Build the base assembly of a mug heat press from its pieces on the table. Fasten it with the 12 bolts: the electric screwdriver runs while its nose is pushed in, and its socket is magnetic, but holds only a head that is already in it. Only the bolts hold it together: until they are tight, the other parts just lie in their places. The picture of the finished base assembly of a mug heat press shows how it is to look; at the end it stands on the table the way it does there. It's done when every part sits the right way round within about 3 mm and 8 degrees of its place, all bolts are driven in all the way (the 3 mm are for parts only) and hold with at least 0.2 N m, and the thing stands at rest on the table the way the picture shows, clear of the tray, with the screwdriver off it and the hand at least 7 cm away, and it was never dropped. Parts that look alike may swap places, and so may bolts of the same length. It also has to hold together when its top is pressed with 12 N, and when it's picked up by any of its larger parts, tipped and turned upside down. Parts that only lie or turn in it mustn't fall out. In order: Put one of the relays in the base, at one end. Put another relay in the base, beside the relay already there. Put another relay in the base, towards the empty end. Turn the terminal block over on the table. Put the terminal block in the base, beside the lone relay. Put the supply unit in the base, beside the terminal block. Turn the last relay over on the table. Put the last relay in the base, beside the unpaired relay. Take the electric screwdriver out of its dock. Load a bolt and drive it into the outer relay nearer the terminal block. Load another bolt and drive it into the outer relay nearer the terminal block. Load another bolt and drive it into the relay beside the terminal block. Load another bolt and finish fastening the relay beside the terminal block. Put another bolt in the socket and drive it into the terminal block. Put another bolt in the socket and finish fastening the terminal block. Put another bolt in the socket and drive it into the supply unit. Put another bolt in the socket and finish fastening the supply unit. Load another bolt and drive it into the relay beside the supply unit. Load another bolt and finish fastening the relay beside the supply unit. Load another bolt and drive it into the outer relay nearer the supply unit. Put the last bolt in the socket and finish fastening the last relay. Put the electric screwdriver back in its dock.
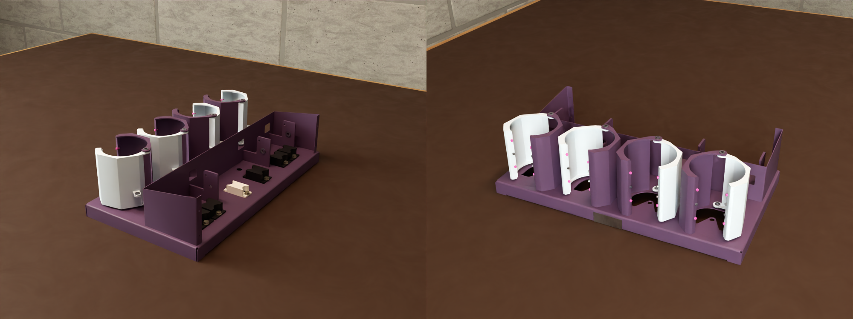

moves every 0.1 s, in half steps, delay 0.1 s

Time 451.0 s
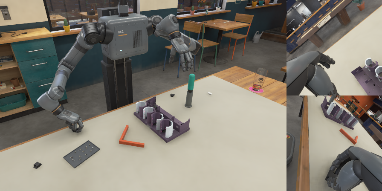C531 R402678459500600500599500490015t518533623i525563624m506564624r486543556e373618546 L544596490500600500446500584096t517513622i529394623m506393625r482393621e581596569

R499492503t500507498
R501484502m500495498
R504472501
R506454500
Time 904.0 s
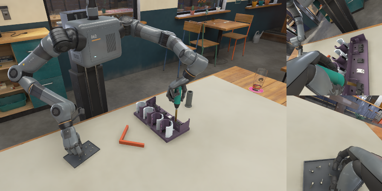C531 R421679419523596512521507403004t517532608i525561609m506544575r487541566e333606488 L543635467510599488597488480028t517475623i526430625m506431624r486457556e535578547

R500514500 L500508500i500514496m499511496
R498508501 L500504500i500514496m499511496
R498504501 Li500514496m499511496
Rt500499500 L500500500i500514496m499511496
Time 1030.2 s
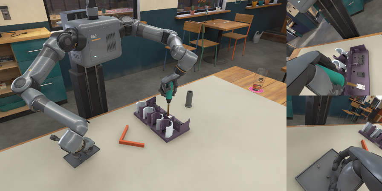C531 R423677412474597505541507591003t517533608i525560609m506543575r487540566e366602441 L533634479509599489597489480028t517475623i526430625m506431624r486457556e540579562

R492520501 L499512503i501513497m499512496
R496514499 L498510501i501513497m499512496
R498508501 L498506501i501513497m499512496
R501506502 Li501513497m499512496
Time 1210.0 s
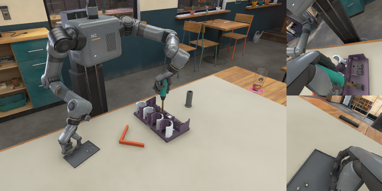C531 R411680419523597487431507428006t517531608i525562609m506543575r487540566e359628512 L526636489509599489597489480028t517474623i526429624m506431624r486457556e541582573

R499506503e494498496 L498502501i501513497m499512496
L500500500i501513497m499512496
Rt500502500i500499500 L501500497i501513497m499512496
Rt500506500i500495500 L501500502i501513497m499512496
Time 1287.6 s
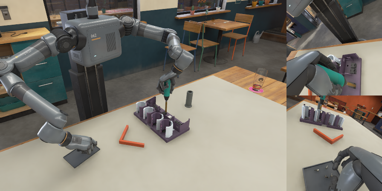C531 R429676419501596529600498504004t518532607i525561608m506544569r487541561e345585448 L532638493509599490597489480028t517474623i526430624m506431624r486457556e541581576

Ri500499500 Li501513497m499512496
Ri500499500 Li501513497m499512496
Rt500501500i500499500 Li501513497m499512496
Rt500499501i500501501m500500506r500499505 Li501513497m499512496
Ri500501501r500500506 Li501513497m499512496
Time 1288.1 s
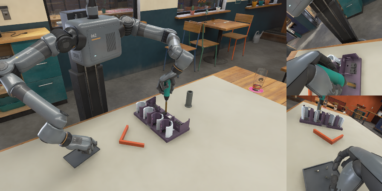C531 R429676419501595530600498504002t518533607i525560608m506544568r487541560e345586448 L532638493509599490597489480028t517474623i526430624m506431624r486457556e541581576

Rm500500506r500500506 Li501513497m499512496
R499502503r500500503 Li501513497m499512496
R498508507 Li501513497m499512496
R497514510 Li501513497m499512496
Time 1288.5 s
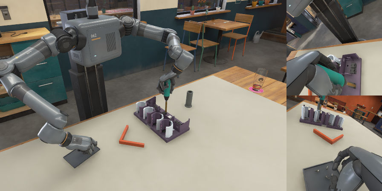C531 R429676419501595530600498504003t518532608i525561609m506543575r487541567e345586448 L532638493509599490597489480028t517474623i526430624m506431624r486457556e541581576

R496518512 Li501513497m499512496
R495520510 Li501513497m499512496
R498518505 Li501513497m499512496
R501512502 Li501513497m499512496
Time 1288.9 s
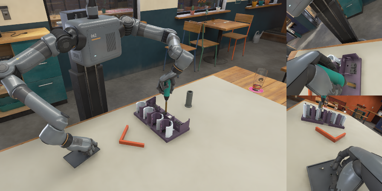C531 R428680421501595530600498504003t518532608i525561609m506543575r487540567e345588449 L532638493509599490597489480028t517474623i526430624m506431624r486457556e541581576

R500506500 Li501513497m499512496
Li501513497m499512496
R500504500t499499501 Li501513497m499512496
Rt499501501i500498501 Li501513497m499512495
Rt499504501i499496501 Li501513497m499512495
Ri499495500 Li501513497m499512496
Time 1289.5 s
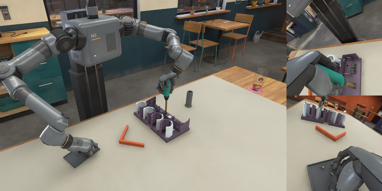C531 R428681421501595530600498504003t518533607i525561609m506543575r487540567e345589450 L532638493509599490597489480028t517474623i526430624m506431624r486457556e541581576

R500506500i499494499 Li501513497m499512496
Rt499502500i499494499 Li501513497m499512496
Rt499502501i499495500 Li501513497m499512496
Rt499502501 Li501513497m499512496
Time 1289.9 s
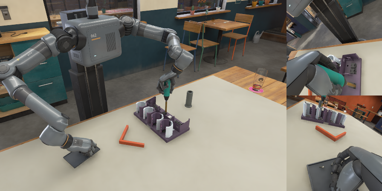C531 R428681421501595530600498504000t518536607i525554609m506543575r487540567e345589450 L532638493509599490597489480028t517474623i526430624m506431624r486457556e541581576

Rt499502501 Li501513497m499512496
Rt500499500i500498499r500500499 Li501513497m499512496
Rt500500499i500498498m500500497r500500497 Li501513497m499512496
Rt500501500i500496498 Li501513497m499512496
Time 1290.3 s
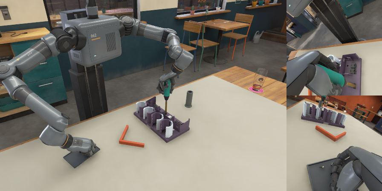C531 R428681421501595530600498504000t518538607i524551609m506543575r487540567e345589450 L532638493509599490597489480028t517474623i526430624m506431624r486457556e541581576

Ri500497499m500500497r500500497 Li501513497m499512496
Rm500500497r500500497 Li501513497m499512496
Rm500500497r500500497 Li501513497m499512496
Rm500500497 Li501513497m499512496
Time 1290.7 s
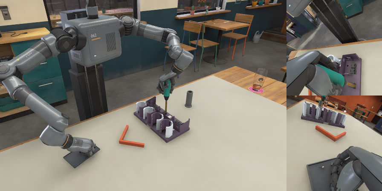C531 R428681421501595530600498504000t518537606i524550609m506544570r487541562e345589450 L532638493509599490597489480028t517474623i526430624m506431624r486457556e541581576

Ri500499499r500501498 Li501513497m499512496
Lt503474491i501513497m499512496
Li501513497m499512496
Li501513497m499512496
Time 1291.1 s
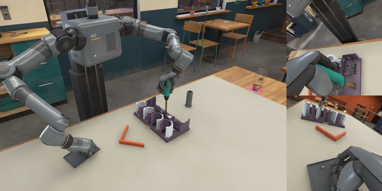C531 R428681421501595530600498504000t518537606i524550608m506544568r487541560e345589450 L532638493509599490597489480028t517474623i526430624m506431624r486457556e541581576

Rm500501499 Li501513497m499512496
Rt499502500 Li501513497m499512496
R501502502 Li501513497m499512496
R501500502 Li501513497m499512496
R500496500 Li501513497m499512496
R500492500i500498499 Li501513497m499512496
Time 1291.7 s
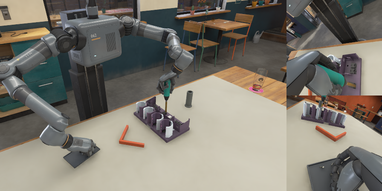C531 R428681421501595530600498504000t517538607i524550608m506544567r487541560e345589450 L532638493509599490597489480028t517474623i526430624m506431624r486457556e541581576

R500488500 Li501513497m499512496
R498486501t501502499 Li501513497m499512496
R499486503 Li501513497m499512496
R501486502 Li501513497m499512496
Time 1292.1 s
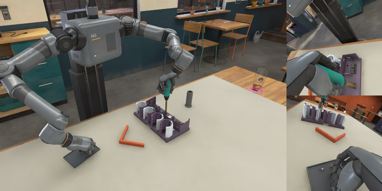C531 R428679421501595530600498504000t517538607i524550609m506544567r487541560e345587450 L532638493509599490597489480028t517474623i526430624m506431624r486457556e541581576

Li501513497m499512496
Li501513497m499512496
Li501513497m499512496
Li501513497m499512496
Li501513497m499512496
Li501513497m499512496
Li501513497m499512496
Li501513497m499512496
Li501513497m499512496
Li501513497m499512496
Li501513497m499512496
Li501513497m499512496
Li501513497m499512495
Li501513497m499512495
Li501513497m499512496
Li501513497m499512496
Li501513497m499512496
Li501513497m499512496
Li501513497m499512496
Li501513497m499512496
Li501513497m499512496
Li501513497m499512496
Rt502503499 Li501513497m499512496
Li501513497m499512496
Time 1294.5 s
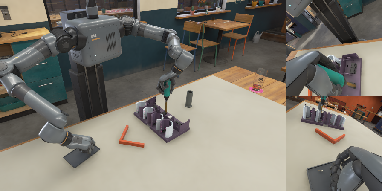C531 R428678421501595530600498504000t517538607i524550609m506544567r487541560e344586449 L532638493509599490597489480028t517474623i526430624m506431624r486457556e541581576

Li501513497m499512496
Ri500498499 Li501513497m499512496
Rt501502499 Li501513497m499512496
Li501513497m499512496
Li501513497m499512496
Li501513497m499512496
Li501513497m499512496
Li501513497m499512496
Li501513497m499512496
R502496499501502502500 Li501513497m499512496
R506490498503504503500 L500498500i501513497m499512496
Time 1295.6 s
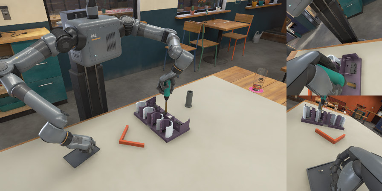C531 R428678421501595530600498504000t517538607i524550609m506544567r487541560e344586449 L532638493509599490597489480028t517474623i526430624m506431624r486457556e541581576

R514484497508508506500 L498502501i501513497m499512496
R528478495517516511500 L498504501i501513497m499512496
R540472492522522516500 L498508501i501513497m499512496
R552470490527526516500 L500512500i501513497m499512496
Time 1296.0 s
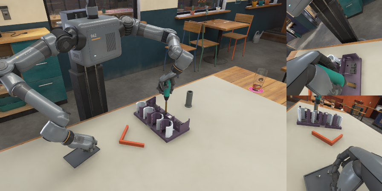C531 R431674421499593537600503497000t517538607i524550609m506544567r487541560e346585447 L532638493509599490597489480028t517474623i526430624m506431624r486457556e541581576

R561470492529528517500e538506470 L501512502i501513497m499512496
R566472494531530517500 L501512502i501513497m499512496
R568474493534530513500 Li501513497m499512496
R569478497536530511500 Li501513497m499512496
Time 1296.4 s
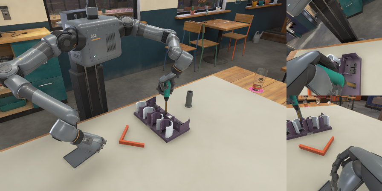C531 R444668420497583556596518479000t517538607i524550609m506544567r487541560e354587441 L532640493509599490597489480028t517474623i526430624m506431624r486457556e541582576

R568480500535530509500 Li501513497m499512496
R566480507534530505500 Li501513497m499512496
R564480514535530503500 L501510502i501513497m499512496
R560482519537530502500 Li501513497m499512496
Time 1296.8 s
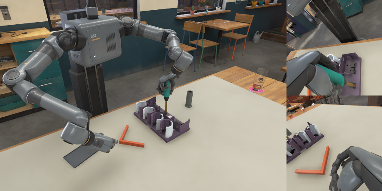C531 R459662421507564576588532464000t517538607i524550609m506544567r487541560e363593438 L532640493509599490597489480028t517474623i526430624m506431624r486457556e541582576

R556484527536530500500 Li501513497m499512496
R552486535535532496500 Li501513497m499512496
R549486542536532494500e494514513 Li501513497m499512496
R541488551535530492500 Li501513497m499512496
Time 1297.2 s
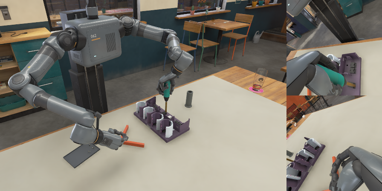C531 R472658427526542587579543456000t517538607i524550609m506544567r487541560e366597439 L532640493509599490597489480028t517474623i526430624m506431624r486457556e541582576

R534490556534530488500 L500510500i501513497m499512496
R526494563533532486500 Li501513497m499512496
R520498565533530486500 Li501513497m499512496
R517504560529526486500 Li501513497m499512496
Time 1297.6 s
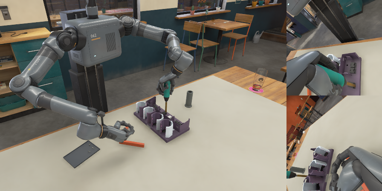C531 R480655439549516586571549450000t518538607i524550609m506544567r487541560e362602444 L532640493509599490597489480028t517474623i526430624m506431624r486457556e541582576

R511506551523522486500 Li501513497m499512496
R506508536518516490500 L503510501i501513497m499512496
R503506522511510494500 Li501513497m499512496
R503504509505506496500 Li501513497m499512496
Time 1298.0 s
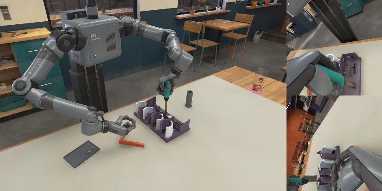C531 R483655450563495578568552448000t518538607i524550609m506544567r487541560e358609453 L532640493509599490597489480028t517474623i526430624m506431624r486457556e541582576

L500510500i501513497m499512496
Li501513497m499512496
Li501513497m499512496
Li501513497m499512496
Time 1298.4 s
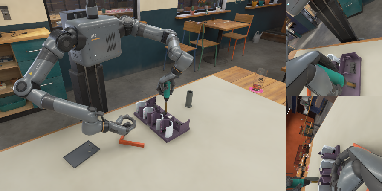C531 R484655451565493576567552447000t518538607i524550609m506544567r487541560e358611455 L532640493509599490597489480028t517474623i526430624m506431624r486457556e541582576

Li501513497m499512496
Li501513497m499512496
Li501513497m499512496
Li501513497m499512496
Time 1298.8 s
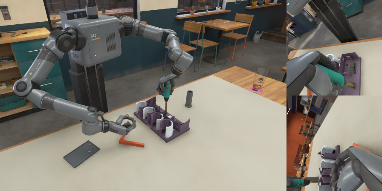C531 R484655451565493576567552447000t518538607i524550609m506544567r487541560e358611455 L532640493509599490597489480028t517474623i526430624m506431624r486457556e541582576

L501510502i501513497m499511496
Lt497474491i501514497m499510496
Li501514497m499511496
Li501513497m499511496
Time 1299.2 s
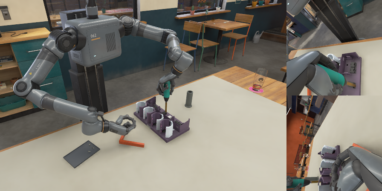C531 R484655451565493576567552447000t518538607i524550609m506544567r487541560e358611455 L532641493509599490597489480028t518474623i526429624m506431624r486457556e541582576

Li501513497m499512496
Li501513497m499512496
Li501513497m499512496
L500506500i501513497m499512496
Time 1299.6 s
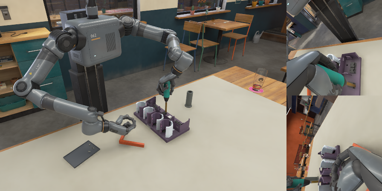C531 R484655451565493576567552447000t518538607i524550609m506544567r487541560e358611455 L532641493509599490597489480028t517474623i526430624m506431624r486457556e541582576

L500504500i501513497m499512496
L501498502i501513497m499512496
L501492502i501513497m499512496
L501486502i501513497m499512496
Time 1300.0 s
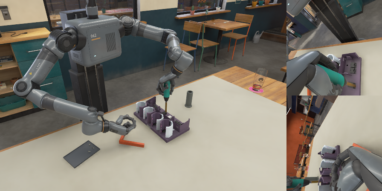C531 R484655451565493576567552447000t518538607i524550609m506544567r487541560e358611455 L532640493509599490597489480028t517474623i526430624m506431624r486457556e541582576

L500478500i501513497m499512496
L500468500i501513497m499512496
L498468501i501513497m499512496
L500476500i501513497m499512496
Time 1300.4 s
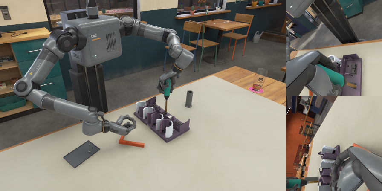C531 R484655451565493576567552447000t518538607i524550609m506544567r487541560e358611455 L532636493509599490597489480028t517474623i526430625m506431624r486457556e541580576

L500484500i501513497m499512496
Li501513497m499512496
Lt503474492i501513497m499512496
Li501513497m499512496
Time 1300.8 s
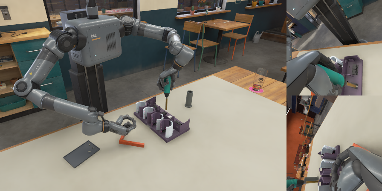C531 R484655451565493576567552447000t518538607i524550609m506544567r487541560e358611455 L532633493509599490597489480028t517475623i526430625m506431624r486457556e542579576

Li501513497m499512496
Li501513497m499512495
Li501513497m499512495
Li501513497m499512496
Li501513497m499512496
Li501513497m499512496
Li501513497m499512496
Li501513497m499512496
Li501513497m499512496
Li501513497m499512496
Li501513497m499512496
Li501513497m499512496
Li501513497m499512495
Li501513497m499512495
Li501513497m499512496
Lt504473491i501513497m499512496
Li501513497m499512496
Li501513497m499512496
Li501513497m499512496
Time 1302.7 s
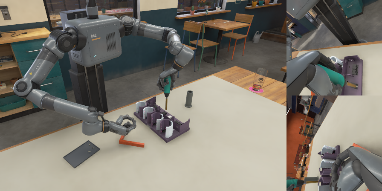C531 R484655451565493576567552447000t518538607i524550609m506544567r487541560e358611455 L532633493509599490597489480028t517475623i526430625m506431624r486457556e542579576

Li501513497m499512496
Li501513497m499512496
Li501513497m499512496
Li501513497m499512496
Li501513497m499512496
Li501513497m499512496
Li501513497m499512496
Li501513497m499512496
Lt503474491i501513497m499512496
Li501513497m499512496
Li501513496m499512495
Li501513496m499512495
Li501513496m499512495
Li501513497m499512496
Li501513497m499512496
Lt502474491i501513497m499512496
Li501513497m499512495
Li501513497m499512495
Li501513497m499512495
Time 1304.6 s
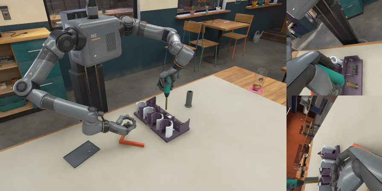C531 R484655451565493576567552447000t518538607i524550609m506544567r487541560e358611455 L532633493509599490597489480028t517474623i526429624m506431624r486457556e542579576

Li501513497m499512496
Li501513497m499512496
Li501513497m499512496
Li501513497m499512495
Li501513497m499512495
Li501513497m499512496
Li501513497m499512496
Li501513497m499512496
Li501513497m499512496
Li501513497m499512496
Li501513497m499512496
Li501513497m499512495
Li501513497m499512495
Li501513497m499512496
Li501513497m499512496
Li501513497m499512496
Li501513497m499512496
Li501513497m499512496
Li501513497m499512496
Li501513497m499512496
Li501513497m499512496
Li501513497m499512496
Li501513497m499512495
Li501513497m499512495
Li501513497m499512496
Li501513497m499512496
Li501513497m499512496
Li501513497m499512496
Li501513497m499512496
Li501513497m499512496
Li501513497m499512496
Li501513497m499512496
Li501513497m499512496
Lt503474491i501513497m499512496
L497490499i501513497m499512496
L497480499500502500500i501513497m499512496
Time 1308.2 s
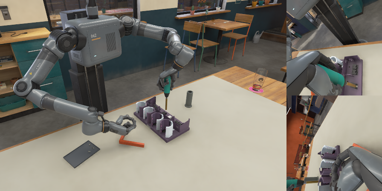C531 R484655451565493576567552447000t518538607i524550609m506544567r487541560e358611455 L532633493509599490597489480028t517474623i526429624m506430624r486457556e542579576

L492462494500504500500i501513497m499512496
L483442489500506500500i501513497m499512496
L474426479500506500500i501513497m499512496
L462420469500508500500i501513497m499512496e503468461
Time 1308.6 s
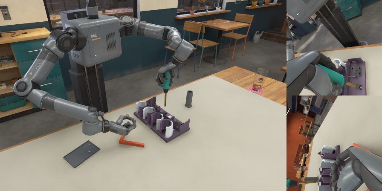C531 R484655451565493576567552447000t518538607i524550609m506544567r487541560e358611455 L530623491509599490597489477028t517474623i526429624m506430624r486457556e542577574

L449420458500510500500i501513497m499512496
L438430450500510500500i501513497m499512496
R501500502 L430442444500510500500i501513497m499512496
R505500507 L424456440502510499500i501513497m499512496
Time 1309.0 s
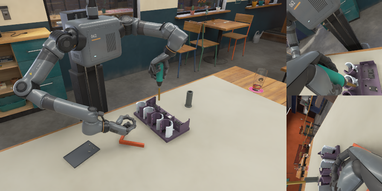C531 R484655451565493576567552447000t518538607i524550609m506544567r487541560e358611454 L518608481508599489595489470028t517474623i526429624m506430624r486457556e542571564

R512498517 L421470437501510502500i501513497m499512495e476484419
R522498526e512496487 L421486437501510502500i501513497m499512496
R526500533 L429502442500510500500i501513497m499512496
R530500536 L441516451498508501500i501513497m499512496
